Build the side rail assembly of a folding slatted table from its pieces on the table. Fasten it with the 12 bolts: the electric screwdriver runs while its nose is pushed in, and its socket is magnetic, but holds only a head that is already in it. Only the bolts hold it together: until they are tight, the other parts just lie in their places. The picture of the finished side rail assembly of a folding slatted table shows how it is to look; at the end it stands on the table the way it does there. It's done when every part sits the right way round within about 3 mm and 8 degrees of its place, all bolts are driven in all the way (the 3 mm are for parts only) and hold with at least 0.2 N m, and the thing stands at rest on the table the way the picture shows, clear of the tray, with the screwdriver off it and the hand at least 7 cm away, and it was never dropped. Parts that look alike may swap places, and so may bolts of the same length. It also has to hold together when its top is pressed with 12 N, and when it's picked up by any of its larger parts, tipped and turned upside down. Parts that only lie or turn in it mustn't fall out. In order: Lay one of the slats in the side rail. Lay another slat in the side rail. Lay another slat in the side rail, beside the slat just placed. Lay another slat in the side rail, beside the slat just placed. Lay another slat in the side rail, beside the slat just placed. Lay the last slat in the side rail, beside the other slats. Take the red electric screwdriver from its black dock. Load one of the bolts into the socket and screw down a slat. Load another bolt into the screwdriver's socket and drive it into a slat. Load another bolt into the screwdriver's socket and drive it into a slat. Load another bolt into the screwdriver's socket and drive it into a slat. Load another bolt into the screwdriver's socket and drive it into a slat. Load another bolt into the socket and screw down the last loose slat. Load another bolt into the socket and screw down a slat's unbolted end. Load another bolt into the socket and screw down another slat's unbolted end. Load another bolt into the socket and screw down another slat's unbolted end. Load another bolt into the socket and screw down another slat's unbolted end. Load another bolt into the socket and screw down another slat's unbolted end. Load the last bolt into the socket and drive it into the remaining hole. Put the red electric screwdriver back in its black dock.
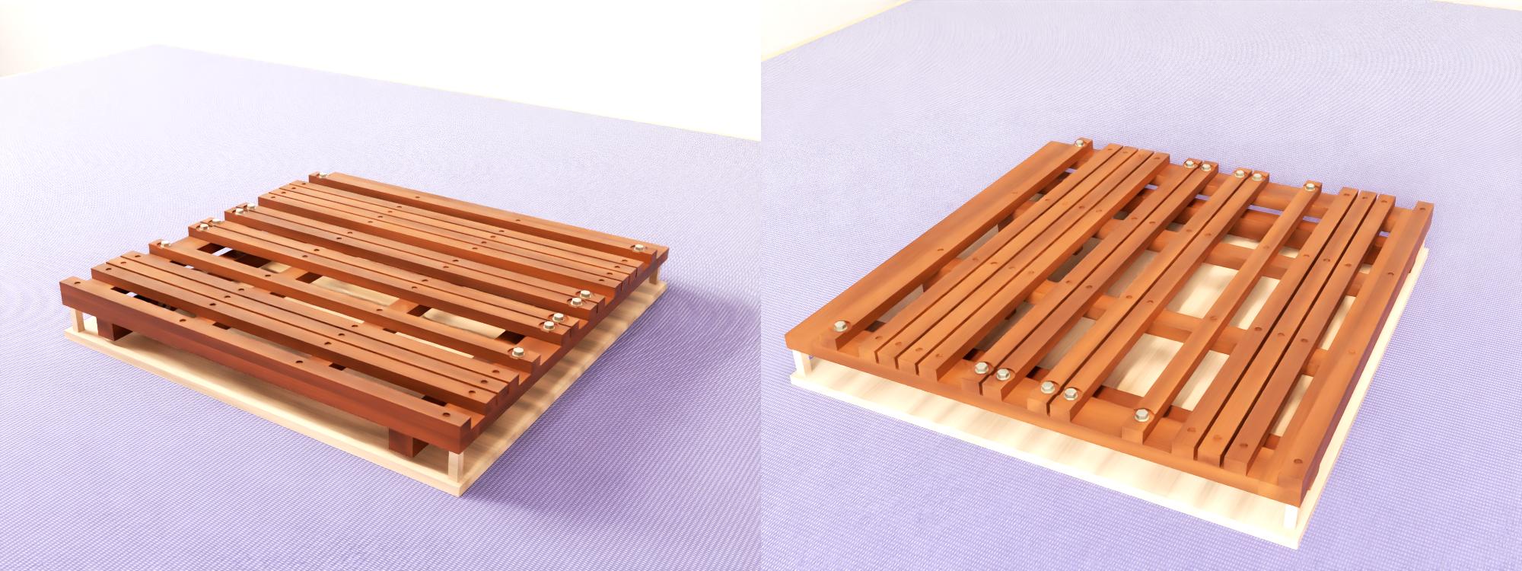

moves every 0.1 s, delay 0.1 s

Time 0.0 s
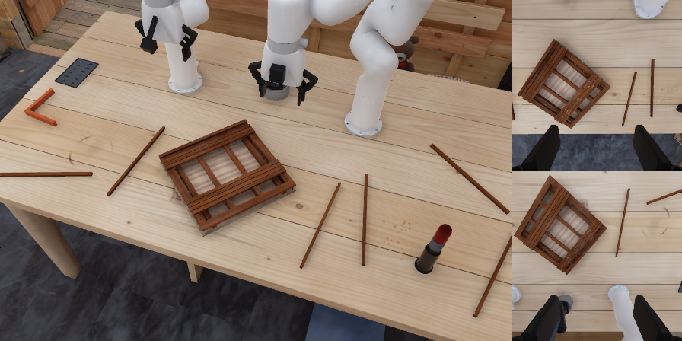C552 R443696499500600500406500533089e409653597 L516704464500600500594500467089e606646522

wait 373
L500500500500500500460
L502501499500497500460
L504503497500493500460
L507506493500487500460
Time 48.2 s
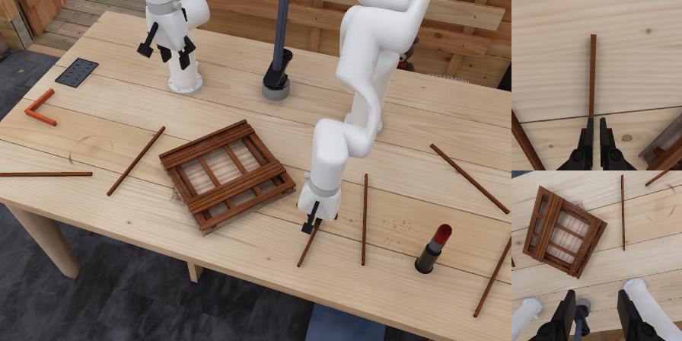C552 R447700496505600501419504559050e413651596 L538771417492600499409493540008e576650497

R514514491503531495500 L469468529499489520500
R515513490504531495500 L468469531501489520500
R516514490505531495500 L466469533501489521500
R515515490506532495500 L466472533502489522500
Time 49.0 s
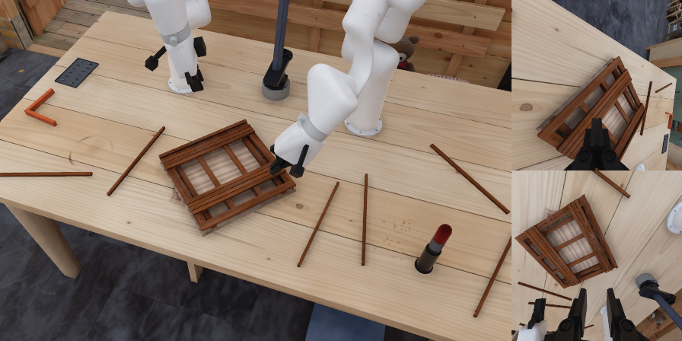C552 R461712488521598504500495600026e423647589 L510745443439578489421440511000e594645522

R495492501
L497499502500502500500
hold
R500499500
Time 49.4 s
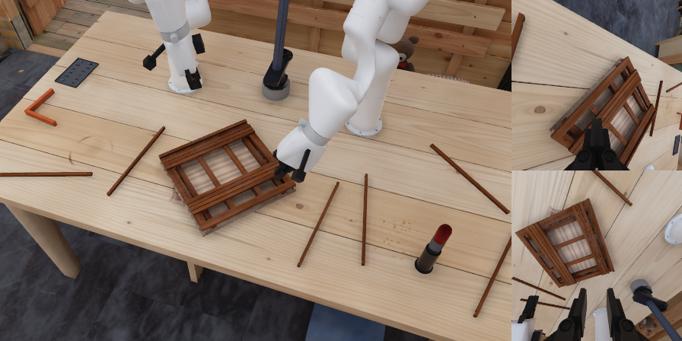C552 R458710489518598504485499599026e422647590 L515749438448585490415449516000e592645519

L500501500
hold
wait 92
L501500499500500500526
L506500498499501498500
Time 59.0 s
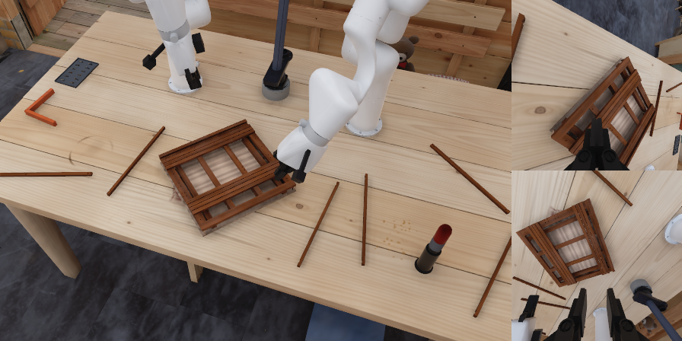C552 R458710489518598504484499599026e422647590 L515749438448585490415449516000e592645519

L512500497499502495500
L522502495499504492500
L531505492499506489500
L541509489499508485500
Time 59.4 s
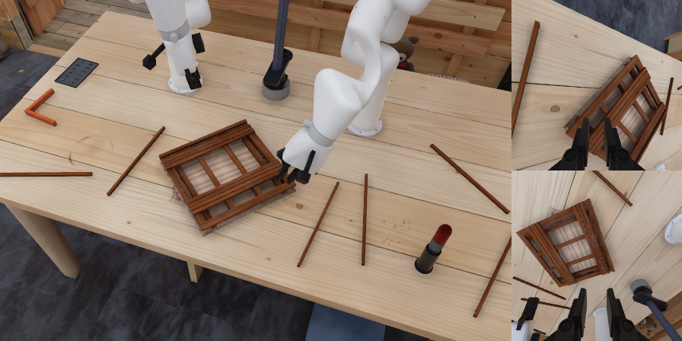C552 R458710489518598504484499599026e422647590 L522749436455589491412457520024e593645520

L545514489500509483500
L548520488501509483500
L547523488501510483500
L545527488501510483500
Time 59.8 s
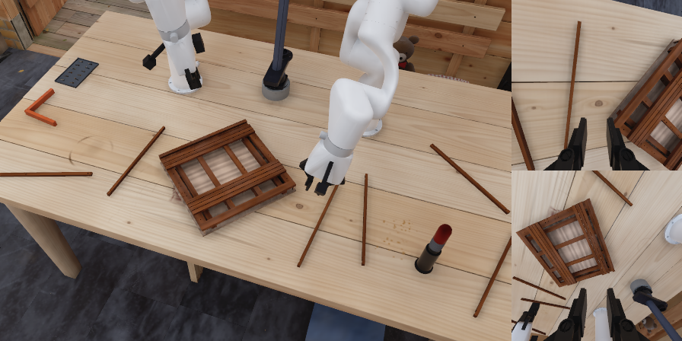C552 R458710489518598504484499599026e422647590 L541756431476597496408479532026e592645518

L543529489501509484500
L534526491501507487500
L524520491501505491500
L514513494501503494500
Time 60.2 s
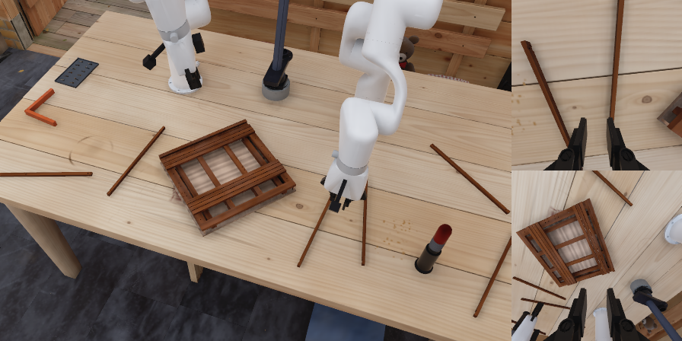C552 R458710489518598504484499599026e422647590 L558767427497600499410497543026e587645509

L506505497
L501501499500501499500
L500500500
hold
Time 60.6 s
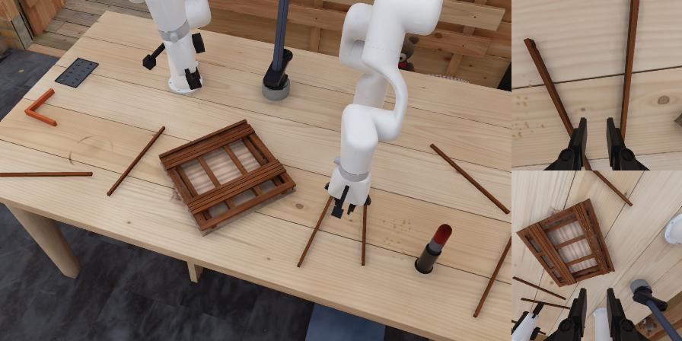C552 R458710489518598504484499599026e422647590 L561770426500600500411500546026e586646506

hold
hold
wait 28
L499501499
L496502498
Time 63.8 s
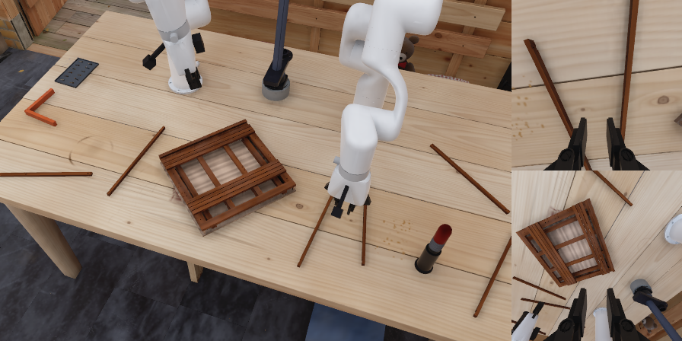C552 R458710489518598504484499599026e422647590 L561770425500600500411500546026e586646506

L492503496
L485505492
L480507488
L475509486
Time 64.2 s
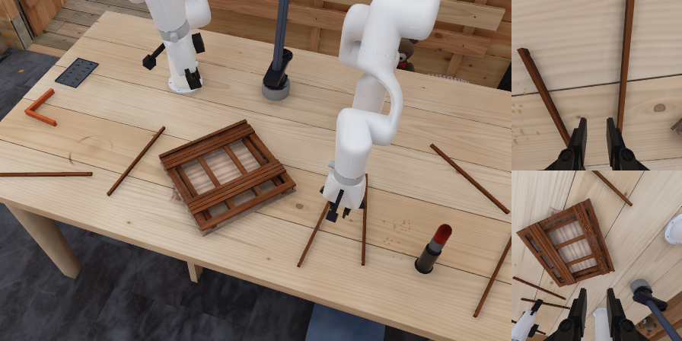C552 R458710489518598504484499599026e422647590 L556772423500600500411500545026e584647503

L473510484
L472510484
L475508485
L481506489499499501500
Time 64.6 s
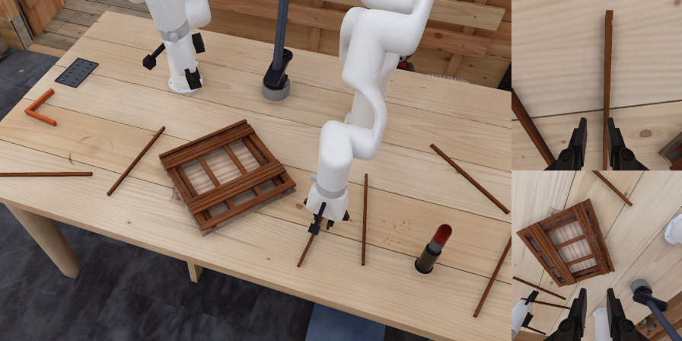C552 R458710489518598504484499599026e422647590 L545776416500600500411500546026e577651494

L487506492499499501496
L494509495
L498512498
L500510499500500500506
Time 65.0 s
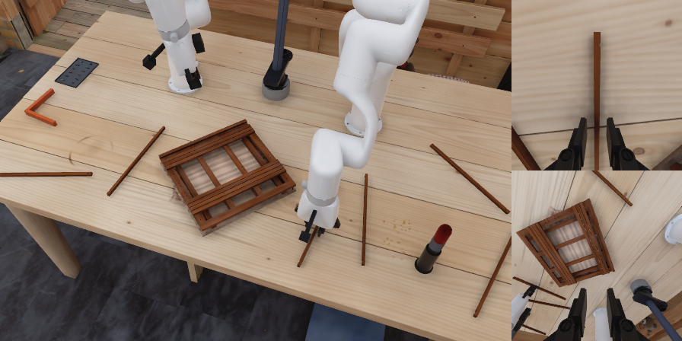C552 R458710489518598504484499599026e422647590 L540779413500600500411500545026e573654489

L501507499
L500504500
hold
hold
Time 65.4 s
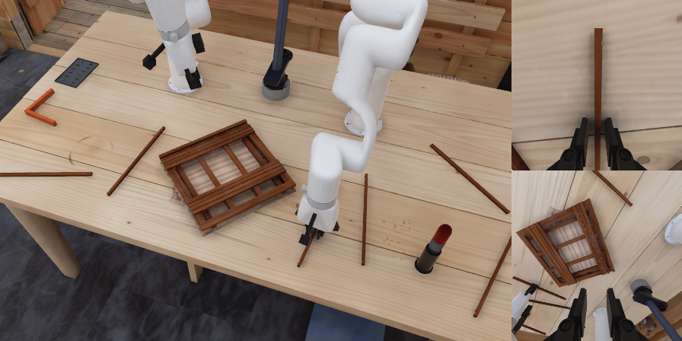C552 R458710489518598504484499599026e422647590 L540782413500600500411500545022e572655488

L500500500500500500478
hold
hold
hold
hold
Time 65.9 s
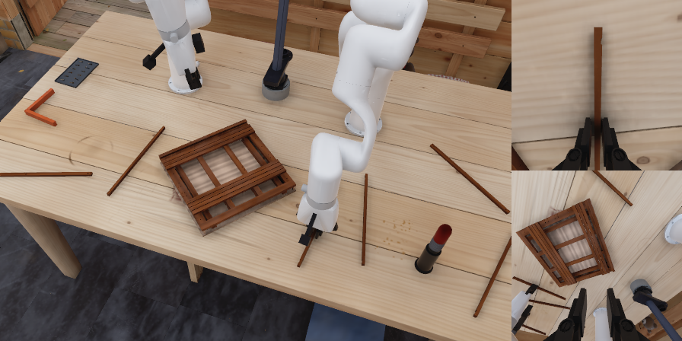C552 R458710489518598504484499599026e422647590 L540782413500600500411500545009e572655487

L500500500
hold
hold
hold
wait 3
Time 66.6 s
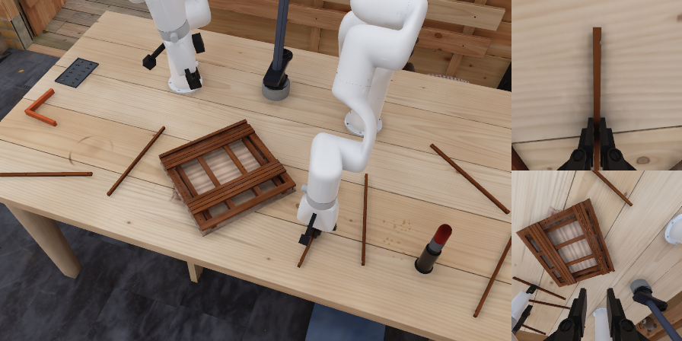C552 R458710489518598504484499599026e422647590 L540782413500600500411500545007e572655487

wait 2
R500501499500501500500 L500497500
R501502498501504499500 L500490500
R503504496502508498500 L499482500500500501500
R506506491504515498500 L493477503499498503500
R508509487505522497500 L486475508499495507500
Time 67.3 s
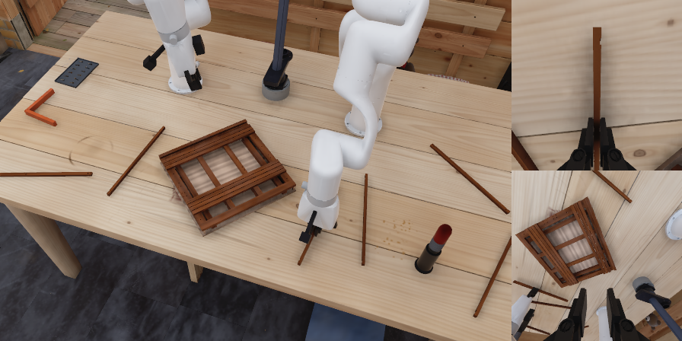C552 R459711488520598504490498600026e423647590 L540778413499600500411499545007e574653490

R510512485507527496500 L476471515499493513500
R509512483508530496500 L470467519499490517500
R511513482509530496500 L465466521499489520500
R511513482509530496500 L463467522500488521500
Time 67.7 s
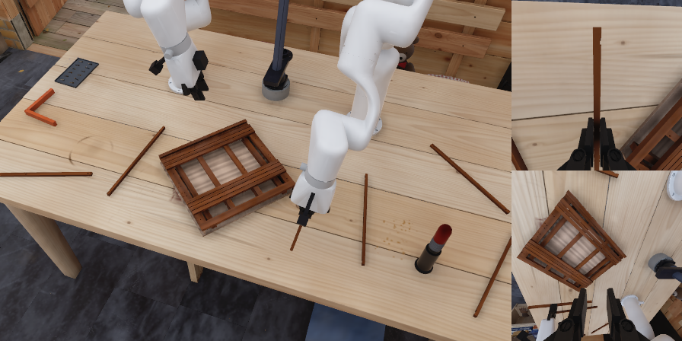C552 R463715482526596506528487595026e427645583 L531765419482598496408485535007e579648500

R511515482510530496500 L463468522501487523500
R511513482510530496500 L463470523501488523500
R512514482512530496500 L462471524502489524500
R511514483512529496500 L462473525503490523500
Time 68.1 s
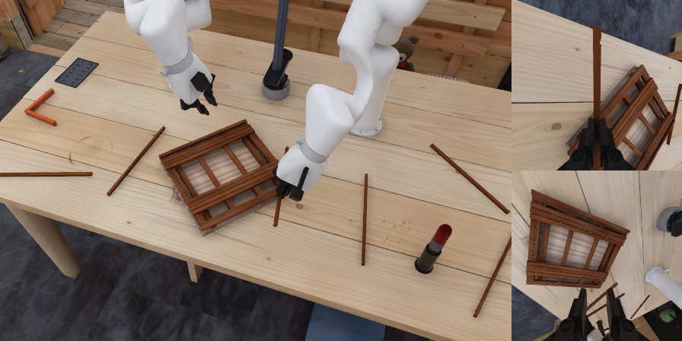C552 R468721474534594507565472571026e432645574 L515752428453588491413455518007e585645512

R510513483512528497500 L462478524505490523500
R509512484512526497500 L460480525505490524500
R507510488509520498500 L463484523506491523500
R505507491506514498500 L467487521506493522500
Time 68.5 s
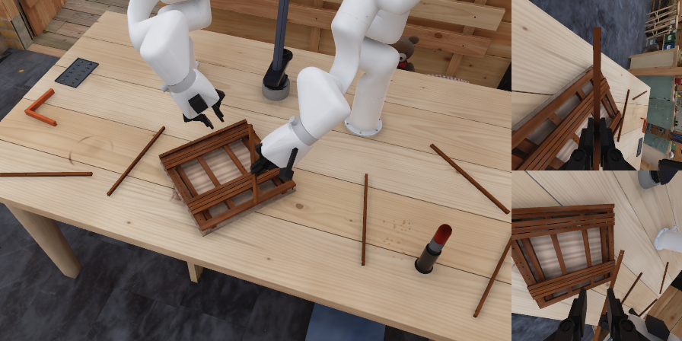C552 R472727467542591508585458532026e436645565 L498741439427567486432427503007e587645518

R504503495503508499500 L472492516505495518500
L481496510504496512500
L489497506502498507500
R500501500500500500500 L496498503
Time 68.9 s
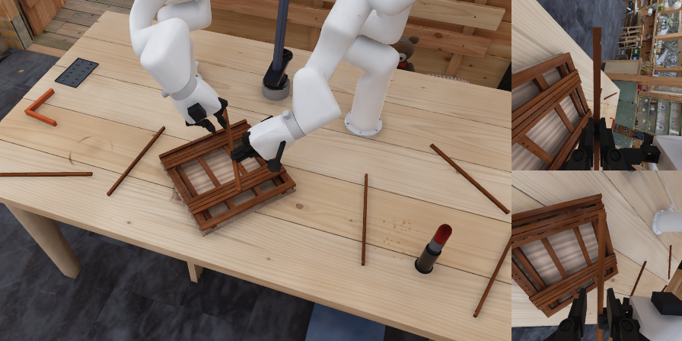C552 R474729465544590508588456517026e437646562 L486738446414548484453412493007e586645517

L499500501
hold
hold
hold
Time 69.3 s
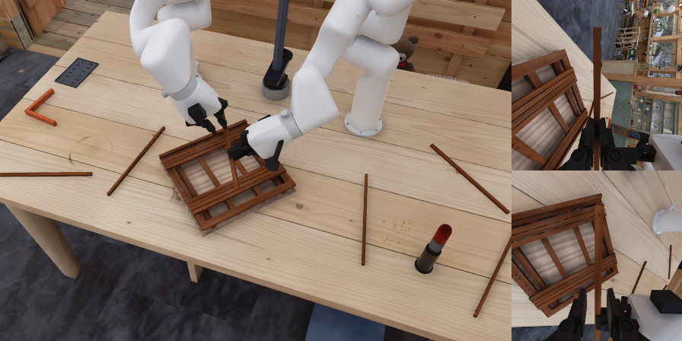C552 R474729465544590508588456517026e437646562 L485737447413546483455411492007e586645517

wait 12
R500500501500500499494
R502504501
R504508502
R508513503
R509515502500501499500
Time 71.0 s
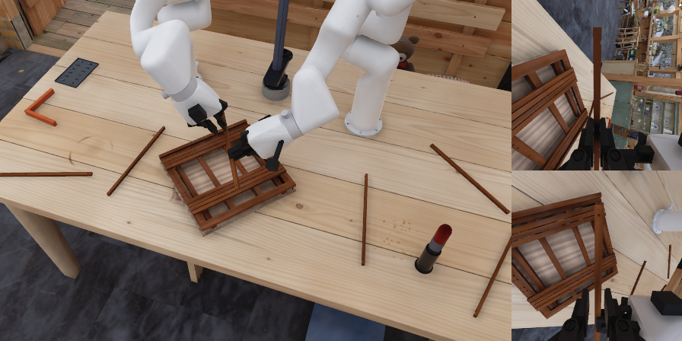C552 R475730465545589508588455517021e437646562 L485737447413546483455411492007e586645517

R507513501
R504507501
R503503501
R501502500
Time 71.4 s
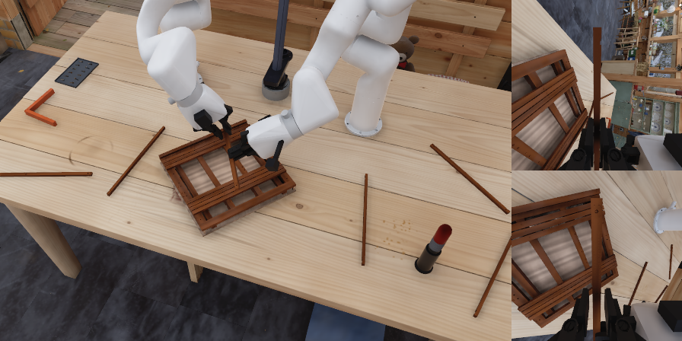C552 R477735466545589507587454516020e438646561 L485737447413546483455411492007e586645517

hold
hold
R500500500500500500480
hold
hold
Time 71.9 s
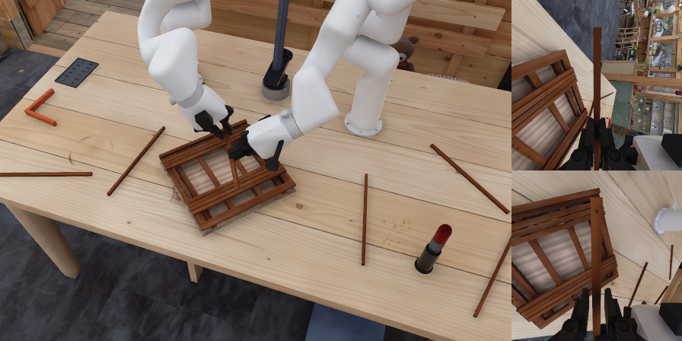C552 R478736466545589507587454516020e438646561 L485737447413546483455411492007e586645517

hold
hold
hold
hold
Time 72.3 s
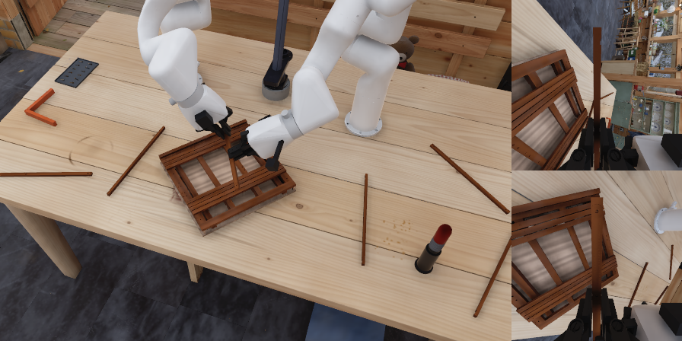C552 R478736466545589507587454516011e438646561 L485737447413546483455411492007e586645517

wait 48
L500500500500500500517
hold
hold
hold
